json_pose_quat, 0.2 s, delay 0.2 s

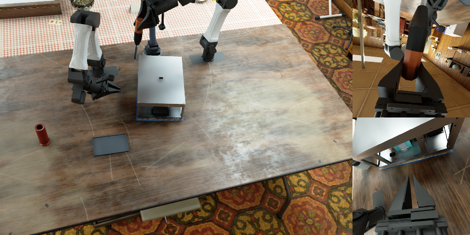R 272 -233 843, -4 76 -64, 96 -16 -25, 11. L 149 -116 1093, 20 -95 -25, 98 21 -1, 34. Camera 1401 -410 2071, -58 25 -78, 29 95 9
{"right": {"position": [0.272, -0.233, 0.843], "rotation": [0.351, -0.723, -0.547, -0.234], "gripper": 0.011}, "left": {"position": [0.149, -0.116, 1.093], "rotation": [0.473, 0.494, 0.616, -0.390], "gripper": 0.034}}

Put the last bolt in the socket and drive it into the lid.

{"right": {"position": [0.247, -0.210, 0.837], "rotation": [0.398, -0.771, -0.477, -0.142]}, "left": {"position": [0.115, -0.096, 1.097], "rotation": [0.430, 0.542, 0.611, -0.385], "gripper": 0.023}}
